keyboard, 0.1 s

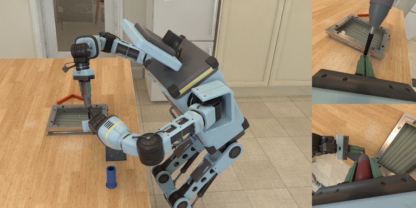R -304 802 1533, 13 94 -31, -70 31 64, 35. L -278 941 1477, -31 57 76, 93 0 37, 2. Base. Camera 1043, 2 48 88, 100 -4 0

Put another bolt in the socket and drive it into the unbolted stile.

R> d1 s1 q4 j1 x10
